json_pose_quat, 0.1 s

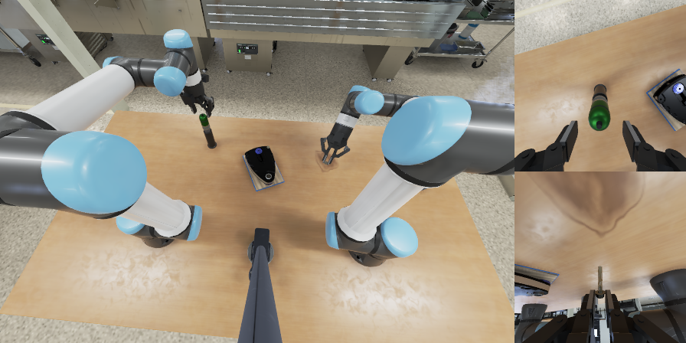R 392 -264 119, -63 27 -73, -45 -89 6, 13. L 506 290 240, 1 0 -100, -26 -97 -1, 60. Camera -95 5 846, 48 4 -88, 8 -100 0
{"right": {"position": [0.392, -0.264, 0.119], "rotation": [0.057, -0.902, 0.228, 0.363], "gripper": 0.013}, "left": {"position": [0.506, 0.290, 0.240], "rotation": [0.003, -0.991, 0.131, -0.005], "gripper": 0.060}}

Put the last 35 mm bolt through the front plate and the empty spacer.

{"right": {"position": [0.400, -0.213, 0.120], "rotation": [0.069, -0.888, 0.204, 0.407], "gripper": 0.000}, "left": {"rotation": [0.002, -0.991, 0.131, -0.005]}}
